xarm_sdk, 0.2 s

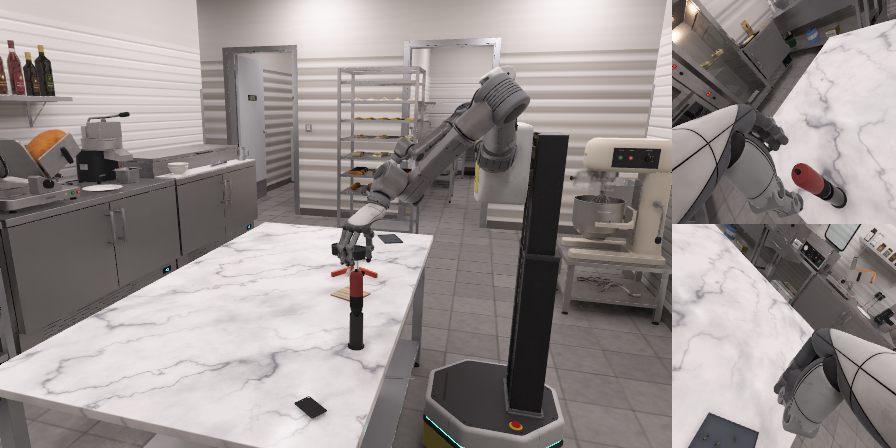R 566 -418 1028, 0 0 -100, 94 33 0, 0, tips 22 47 87, 19 51 134, 7 47 80, -11 43 71. L 429 669 1028, 0 0 -100, -51 -86 0, 70, tips 12 -8 134, 25 -94 135, 6 -94 135, -11 -95 131. Base. Camera 144 1842 1424, 27 -93 -24, -96 -28 0
right.set_servo_cartesian([565.8, -417.5, 1028.2, 179.8, -0.1, 109.6])
right.set_gripper_position(0)
right.move_thumb(22.4, 47.3, 86.8)
right.move_index(19.0, 51.3, 134.4)
right.move_middle(7.0, 47.0, 80.4)
right.move_ring(-10.8, 43.1, 71.5)
left.set_servo_cartesian([429.3, 669.3, 1027.9, -179.8, 0.1, -30.5])
left.set_gripper_position(573)
left.move_thumb(11.5, -7.6, 134.0)
left.move_index(24.8, -93.7, 135.3)
left.move_middle(6.4, -93.8, 135.2)
left.move_ring(-11.1, -95.0, 131.0)
base.move(0.0, 0.0, 0.0)

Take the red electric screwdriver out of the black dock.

right.set_servo_cartesian([565.7, -417.7, 1028.4, 179.8, -0.1, 109.6])
right.move_thumb(22.3, 47.5, 86.7)
right.move_index(18.5, 52.1, 134.2)
right.move_middle(7.0, 47.0, 80.5)
left.set_servo_cartesian([429.6, 669.2, 1027.4, -179.8, 0.1, -30.5])
left.set_gripper_position(574)
left.move_thumb(11.6, -8.0, 134.7)
left.move_index(24.7, -93.1, 135.3)
left.move_middle(6.4, -94.0, 135.3)
left.move_ring(-11.2, -94.8, 131.0)
base.move(0.0, -0.1, 0.0)
